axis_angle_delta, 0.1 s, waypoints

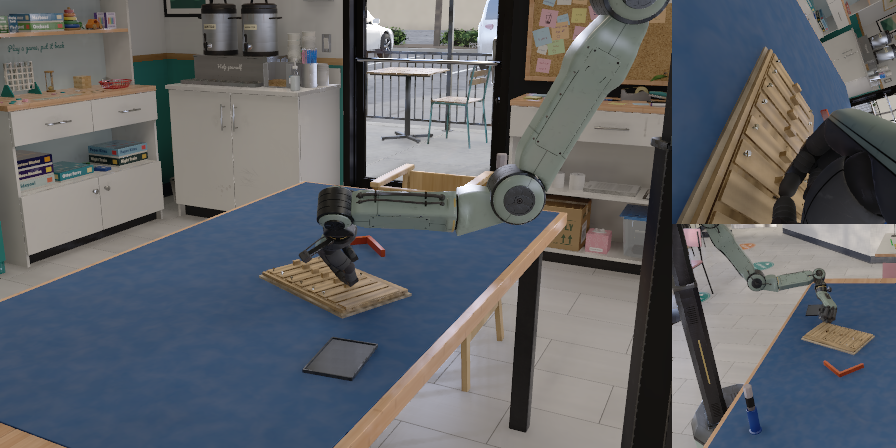R 541 -246 50, -43 -16 -89, 29 -96 3, 0, tips 22 46 129, 25 66 131, 8 53 85, -13 49 75. Base. Camera 757 1294 637, -12 -95 -28, -99 12 -1

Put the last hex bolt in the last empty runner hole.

position: -1.8 -2.6 0.3; rotation: -0.26 0.63 0.74 12.4; thumb: 0.0 0.1 -0.1; index: 0.1 -0.2 0.0; middle: 0.0 0.0 0.0; ring: 0.0 0.0 0.1
base: 0.0 0.0 0.0
